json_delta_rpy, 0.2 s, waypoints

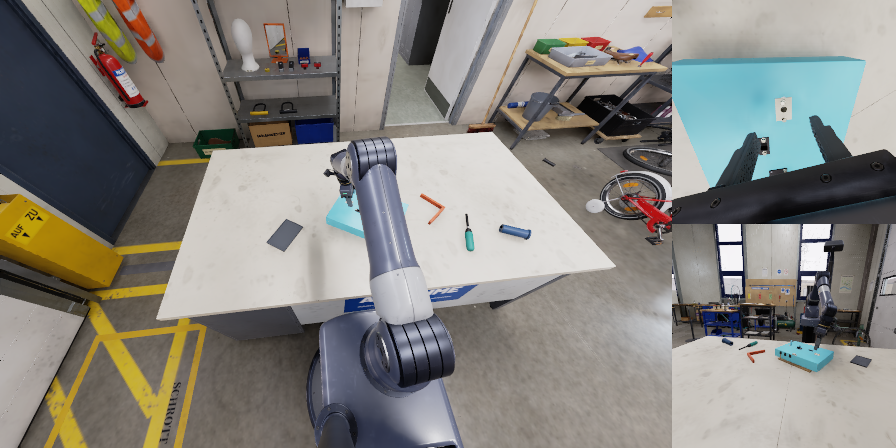R 680 9 110, 8 -22 -97, 96 -25 14, 62. Base. Head -6 54. Camera 15 146 842, 58 -6 -81, -10 -99 0

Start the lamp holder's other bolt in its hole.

{"arm": {"position": {"x": -0.4, "y": 3.2, "z": -0.1}, "rotation": {"roll": -3.9, "pitch": 0.9, "yaw": 12.5}}}
